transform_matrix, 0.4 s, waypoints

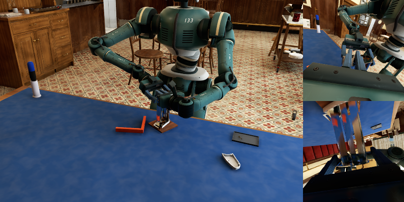R 404 46 149, 40 85 -34, -90 43 -1, 100. L 441 45 189, -60 -80 -7, -80 60 2, 11. Base. Camera 1423 457 670, -81 -37 -44, -42 91 1
right matrix: -0.140 -0.904 0.403 0.404 -0.312 0.427 0.849 0.046 -0.940 -0.006 -0.342 0.149; gripper: 0.100
left matrix: -0.027 -0.803 -0.596 0.441 -0.063 0.596 -0.800 0.045 0.998 0.015 -0.067 0.189; gripper: 0.011
base: 0.000 0.000 0.000

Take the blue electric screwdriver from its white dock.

right matrix: -0.395 -0.756 0.521 0.387 -0.190 0.623 0.759 -0.060 -0.899 0.201 -0.390 0.172
left matrix: -0.028 -0.803 -0.596 0.442 -0.065 0.596 -0.800 0.046 0.997 0.016 -0.069 0.201
